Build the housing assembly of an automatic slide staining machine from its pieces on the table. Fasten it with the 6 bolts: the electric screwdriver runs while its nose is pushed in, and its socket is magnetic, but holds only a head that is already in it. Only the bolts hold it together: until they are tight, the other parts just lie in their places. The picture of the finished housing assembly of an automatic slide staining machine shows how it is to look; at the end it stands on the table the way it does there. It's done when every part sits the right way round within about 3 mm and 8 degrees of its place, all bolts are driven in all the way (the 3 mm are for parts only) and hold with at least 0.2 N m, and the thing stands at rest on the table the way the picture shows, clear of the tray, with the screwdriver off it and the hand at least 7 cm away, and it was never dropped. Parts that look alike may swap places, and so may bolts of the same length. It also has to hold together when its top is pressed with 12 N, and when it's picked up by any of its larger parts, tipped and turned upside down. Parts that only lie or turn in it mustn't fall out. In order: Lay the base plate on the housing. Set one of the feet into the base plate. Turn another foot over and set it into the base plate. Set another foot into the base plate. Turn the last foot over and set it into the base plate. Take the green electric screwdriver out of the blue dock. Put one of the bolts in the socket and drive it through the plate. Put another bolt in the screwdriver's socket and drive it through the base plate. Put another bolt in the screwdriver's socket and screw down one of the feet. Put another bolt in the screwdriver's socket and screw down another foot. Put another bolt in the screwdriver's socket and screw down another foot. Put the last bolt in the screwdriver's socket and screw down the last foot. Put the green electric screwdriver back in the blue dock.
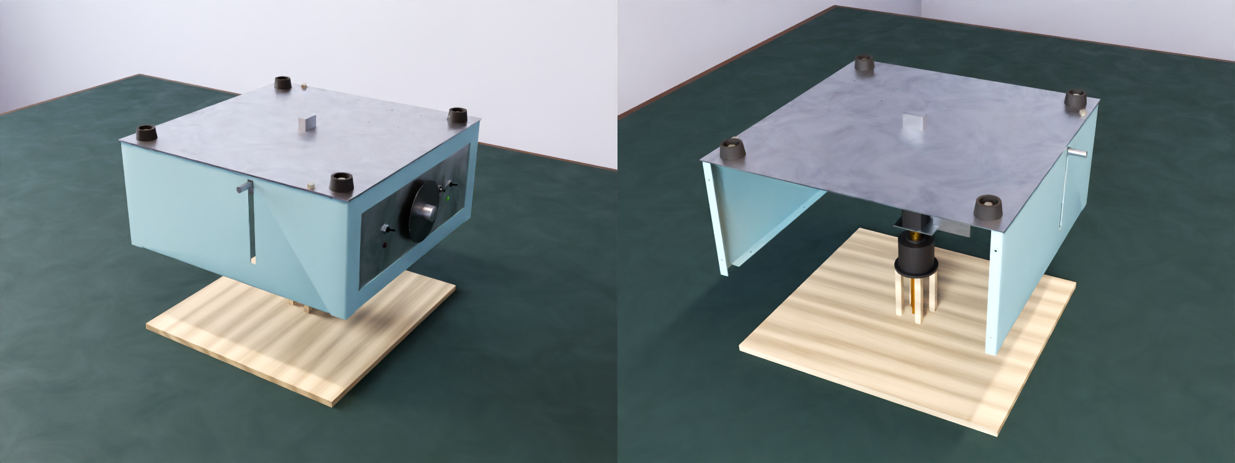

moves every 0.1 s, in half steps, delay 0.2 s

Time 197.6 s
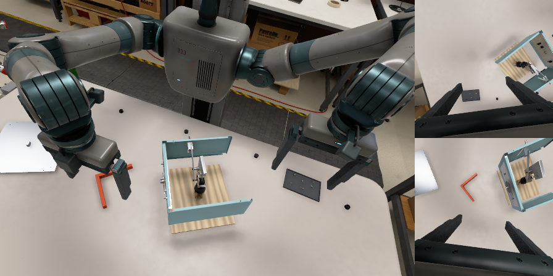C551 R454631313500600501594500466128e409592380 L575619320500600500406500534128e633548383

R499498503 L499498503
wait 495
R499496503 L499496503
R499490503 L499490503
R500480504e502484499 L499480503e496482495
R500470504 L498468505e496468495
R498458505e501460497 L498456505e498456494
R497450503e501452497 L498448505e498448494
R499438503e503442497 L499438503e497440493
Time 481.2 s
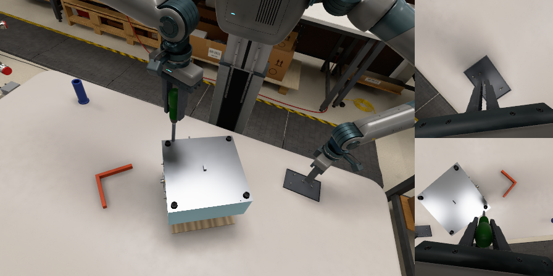C551 R493622367500600501418499557035e420540407 L629693361502600497423499436009e697579381

R499508503
hold
R499508503
hold
R499510503
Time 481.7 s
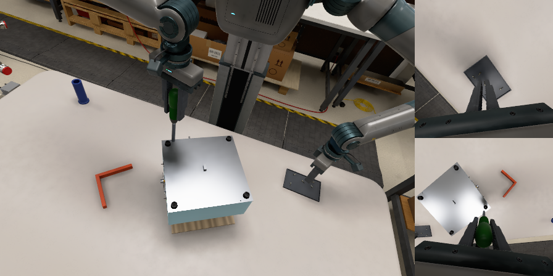C551 R493622367500600501418499557035e420540407 L629693361502600497423499436009e697579381

hold
hold
R499508503
hold
hold
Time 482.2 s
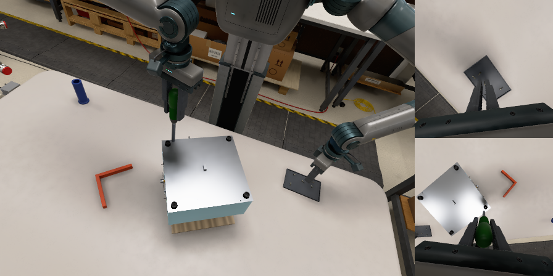C551 R493622367500600501418499557035e419540407 L629693361502600497423499436009e697579381

hold
hold
hold
Re499698507
hold
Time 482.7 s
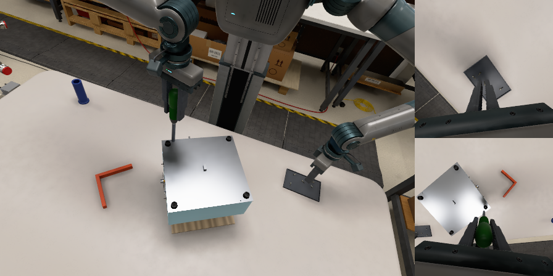C551 R493622367500600501418499557035e419540407 L629693361502600497423499436009e697579381

R497508503
hold
hold
hold
hold
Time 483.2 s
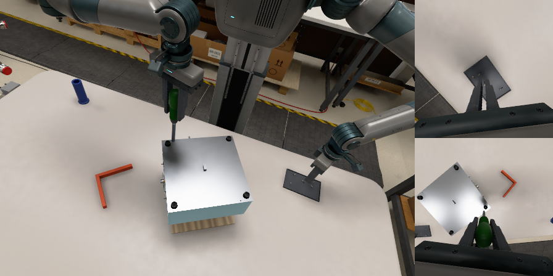C551 R493622367500600501418499557035e419563407 L629693361502600497423499436009e697580381

hold
hold
hold
hold
hold
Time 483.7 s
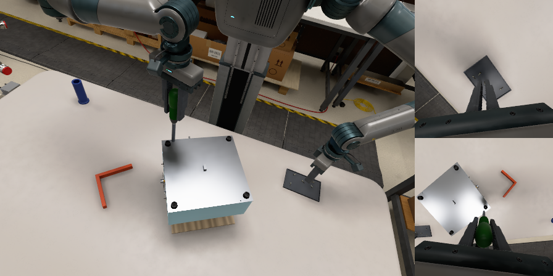C551 R493622367500600501418499557035e419564407 L629693361502600497423499436009e697580381

hold
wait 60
R499504503 L501506502500498500500
R500490504 L502526499500496500500
R500474504 L502544499500492500500
R500456504 L500548500
